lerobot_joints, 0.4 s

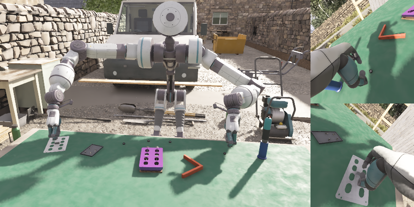R joints -44 110 38 80 126 -18 -29, 753 -615 38, 5 1 -100, 97 24 5, 8, tips 24 38 133, 26 78 136, 8 54 93. L joints 56 59 -34 109 40 -63 38, 735 378 58, 6 0 -100, -100 0 -6, 16, tips 24 -33 133, 26 -83 135, 8 -54 92. Torso joints 422. Base. Camera 1922 125 689, -94 -12 -33, -13 99 0
{"right_j1.pos": -43.9, "right_j2.pos": 110.2, "right_j3.pos": 37.7, "right_j4.pos": 80.2, "right_j5.pos": 125.8, "right_j6.pos": -18.2, "right_j7.pos": -28.8, "right_grip.pos": 6, "right_thumb_x.pos": 24.3, "right_thumb_y.pos": 38.1, "right_thumb_z.pos": 133.2, "right_index_x.pos": 26.3, "right_index_y.pos": 78.2, "right_index_z.pos": 135.5, "right_middle_x.pos": 8.4, "right_middle_y.pos": 53.9, "right_middle_z.pos": 92.5, "left_j1.pos": 55.6, "left_j2.pos": 59.4, "left_j3.pos": -33.8, "left_j4.pos": 108.8, "left_j5.pos": 39.9, "left_j6.pos": -62.5, "left_j7.pos": 38.0, "left_grip.pos": 13, "left_thumb_x.pos": 24.1, "left_thumb_y.pos": -32.7, "left_thumb_z.pos": 133.0, "left_index_x.pos": 25.6, "left_index_y.pos": -83.5, "left_index_z.pos": 134.8, "left_middle_x.pos": 8.5, "left_middle_y.pos": -54.0, "left_middle_z.pos": 92.5, "t1.pos": 421.9, "forward.pos": 0.0, "left.pos": 0.0, "turn_left.pos": 0.0}

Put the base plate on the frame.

{"right_j1.pos": -49.8, "right_j2.pos": 110.9, "right_j3.pos": 41.8, "right_j4.pos": 77.9, "right_j5.pos": 129.0, "right_j6.pos": -16.9, "right_j7.pos": -32.9, "right_grip.pos": 4, "right_thumb_x.pos": 24.3, "right_thumb_y.pos": 39.3, "right_thumb_z.pos": 133.0, "right_index_x.pos": 26.2, "right_index_y.pos": 78.5, "right_index_z.pos": 135.4, "right_middle_x.pos": 8.4, "right_middle_y.pos": 54.9, "right_middle_z.pos": 92.5, "left_j1.pos": 55.5, "left_j2.pos": 59.5, "left_j3.pos": -33.8, "left_j4.pos": 108.8, "left_j5.pos": 39.9, "left_j6.pos": -62.5, "left_j7.pos": 38.1, "left_grip.pos": 13, "left_thumb_x.pos": 24.2, "left_thumb_y.pos": -32.7, "left_thumb_z.pos": 132.9, "left_index_x.pos": 25.6, "left_index_y.pos": -83.6, "left_index_z.pos": 134.9, "left_middle_x.pos": 8.5, "left_middle_y.pos": -54.1, "left_middle_z.pos": 92.6, "t1.pos": 421.9, "forward.pos": 0.1, "left.pos": 0.0, "turn_left.pos": 0.0}
